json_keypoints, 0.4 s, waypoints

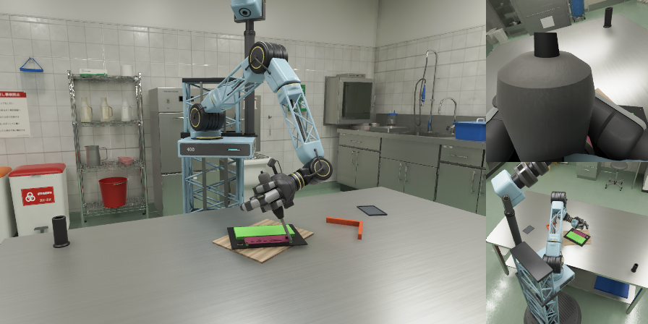R 698 243 136, 46 -83 -32, -88 -39 -26, 0, tips 0 -1 169, 30 -38 66, 0 -18 100, -30 -37 65. Base. Camera 1651 323 444, -98 -9 -17, -9 100 0
{"arm": {"points": [642.2, 342.7, 173.9, 706.5, 247.3, 138.4, 688.9, 239.4, 133.3], "thumb": [0.0, -0.6, 168.6], "index": [30.3, -37.5, 65.6], "middle": [0.0, -18.3, 99.8], "ring": [-30.3, -37.5, 65.3]}, "base": [0.0, 0.0, 0.000]}

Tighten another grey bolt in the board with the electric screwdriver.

{"arm": {"points": [641.3, 333.9, 191.4, 705.5, 238.9, 154.7, 687.8, 231.0, 149.5], "thumb": [0.0, 18.9, 159.2], "index": [30.3, 8.5, 25.3], "middle": [0.0, -10.3, 27.8], "ring": [-30.3, 13.5, 21.2]}}
